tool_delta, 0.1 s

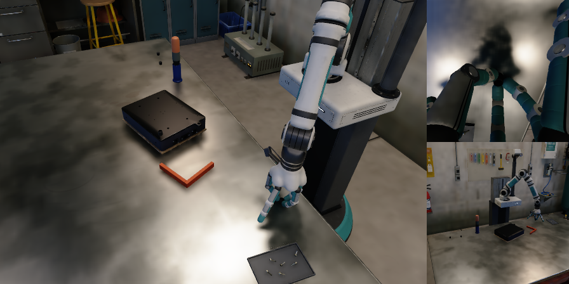R 227 757 618, 0 100 0, 91 0 -42, 12, tips 0 -13 146, 103 -34 138, 9 12 146, -9 12 146, -104 -34 137. Base. Camera 773, 2 65 76, 100 -2 0

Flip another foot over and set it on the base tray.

R500500499500500500488t500503498i501500499m498497499r502497499l500500500 B500500500
